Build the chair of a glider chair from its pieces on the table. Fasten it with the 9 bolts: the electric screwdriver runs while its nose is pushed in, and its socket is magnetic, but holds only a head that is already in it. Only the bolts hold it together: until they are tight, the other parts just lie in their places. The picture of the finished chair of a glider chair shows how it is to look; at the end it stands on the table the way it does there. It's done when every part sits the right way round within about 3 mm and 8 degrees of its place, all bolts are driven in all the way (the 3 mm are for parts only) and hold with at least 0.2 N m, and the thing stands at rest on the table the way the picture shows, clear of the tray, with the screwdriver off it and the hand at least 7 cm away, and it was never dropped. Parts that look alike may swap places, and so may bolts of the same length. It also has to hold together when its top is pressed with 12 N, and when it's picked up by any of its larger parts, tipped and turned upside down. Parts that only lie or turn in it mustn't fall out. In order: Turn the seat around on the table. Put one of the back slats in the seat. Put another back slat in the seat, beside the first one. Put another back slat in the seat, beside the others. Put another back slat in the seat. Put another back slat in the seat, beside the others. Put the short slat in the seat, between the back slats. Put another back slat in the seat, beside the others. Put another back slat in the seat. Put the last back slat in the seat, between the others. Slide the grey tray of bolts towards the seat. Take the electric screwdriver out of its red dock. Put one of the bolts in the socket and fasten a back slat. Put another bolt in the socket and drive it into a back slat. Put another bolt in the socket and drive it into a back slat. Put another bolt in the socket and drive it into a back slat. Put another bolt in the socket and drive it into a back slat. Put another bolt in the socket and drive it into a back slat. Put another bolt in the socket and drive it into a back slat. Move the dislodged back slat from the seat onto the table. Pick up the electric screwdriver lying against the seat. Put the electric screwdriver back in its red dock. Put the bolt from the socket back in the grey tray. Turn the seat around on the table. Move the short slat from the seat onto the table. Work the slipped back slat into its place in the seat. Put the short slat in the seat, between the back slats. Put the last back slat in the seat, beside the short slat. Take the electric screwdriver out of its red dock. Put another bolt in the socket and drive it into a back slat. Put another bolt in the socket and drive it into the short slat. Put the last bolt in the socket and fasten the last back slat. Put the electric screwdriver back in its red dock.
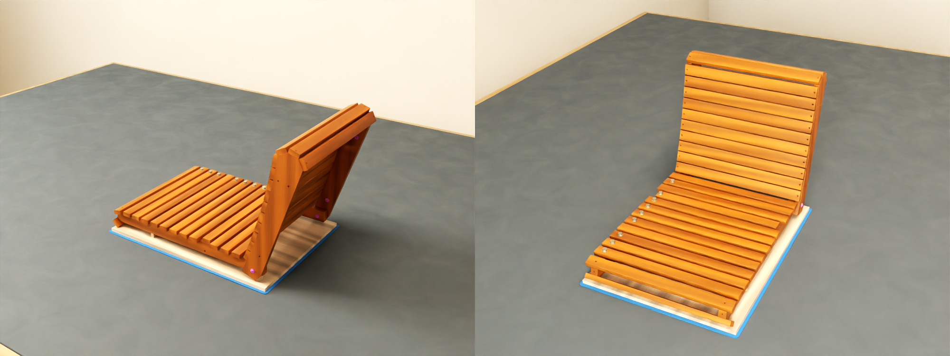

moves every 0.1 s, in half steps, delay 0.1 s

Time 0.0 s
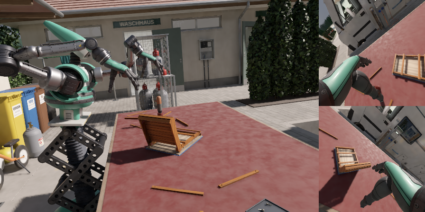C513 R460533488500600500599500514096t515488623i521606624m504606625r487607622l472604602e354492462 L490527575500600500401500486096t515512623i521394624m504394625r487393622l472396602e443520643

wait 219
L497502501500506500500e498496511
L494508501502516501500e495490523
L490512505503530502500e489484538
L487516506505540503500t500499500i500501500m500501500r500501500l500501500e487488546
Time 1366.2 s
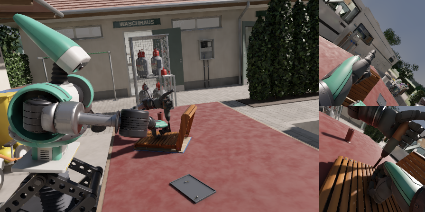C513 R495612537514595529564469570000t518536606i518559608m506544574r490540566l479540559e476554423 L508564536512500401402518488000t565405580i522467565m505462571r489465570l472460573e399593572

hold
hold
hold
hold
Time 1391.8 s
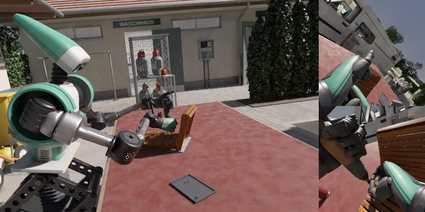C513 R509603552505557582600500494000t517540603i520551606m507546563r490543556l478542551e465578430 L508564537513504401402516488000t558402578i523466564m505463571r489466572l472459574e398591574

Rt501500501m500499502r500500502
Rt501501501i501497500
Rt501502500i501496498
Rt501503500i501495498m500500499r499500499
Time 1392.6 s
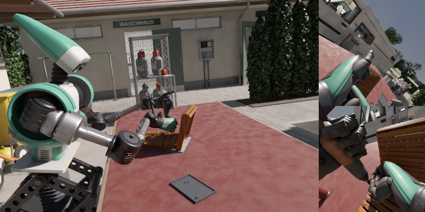C513 R510603552505557582600500494000t517542604i520550606m507545564r490543556l478542551e465578430 L509564536513503401402516488000t557401578i523466564m505463570r489466571l472460573e398592573

Ri500495498
hold
Rt501501500i500496499 Li499499498
Rt501500501i500498500m499500501r500500501l501499501
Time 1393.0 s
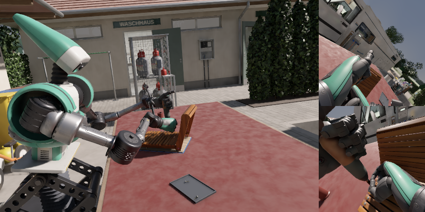C513 R509602551505557582600500494000t517542604i519550606m507545563r490543556l478542551e465578430 L508564536513504401402516488000t557402578i523465563m505463570r489466571l472460573e398591574

Rt501501500i501496498m499500502l501499502
Rr500500502 Li499499499m500500496
Rl500500501
Rt501503500
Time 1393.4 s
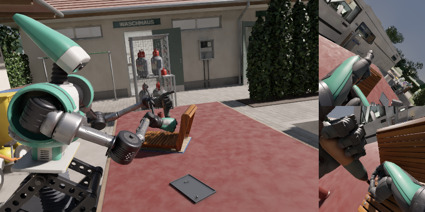C513 R509602551505557582600500494000t517541604i520550607m506545565r490542558l479541553e465578430 L508564536513505401402516488000t556401578i523464563m505463570r489466570l472460573e398591574

Rr500500499
Rt501501501i500497499 Li499499497
R499500502500500500500m500499501r500499500l501500501 L499498502502500501500t498499500
Rr500499501 L500500500
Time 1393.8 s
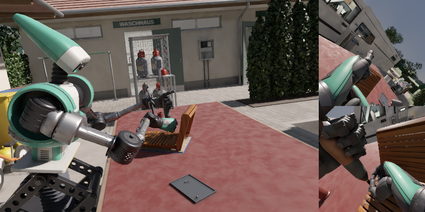C513 R509602551505557582600500494000t517542604i520551607m506545565r490542558l478541553e465578430 L508564537513505401402516488000t557401578i523464563m505463569r489466570l472460573e398592574

Rt501501500m500499501 Lt498499500
Rt501502500i501497499r500500501
Lm500500495
hold
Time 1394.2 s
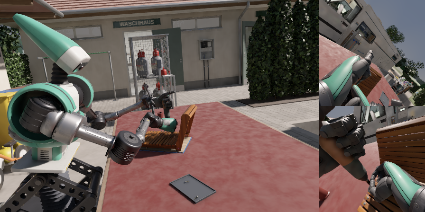C513 R510603551505557582600500494000t517541605i520550607m506544567r490541559l479541554e465578430 L508564537513507401402515488000t555401578i523464562m505464569r489466570l472459573e398591575

Li500499498
hold
R499498502i500496498
hold
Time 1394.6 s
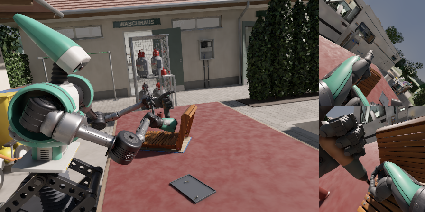C513 R510602551505557582600500494000t517541605i520550607m506544566r490542559l479541554e465578430 L508564537513506401402515488000t555401578i524464562m505464570r489466572l472459574e398591575

hold
Ri500497498 L500500500497500498500
Ri500497498
Rt501503499i500498498
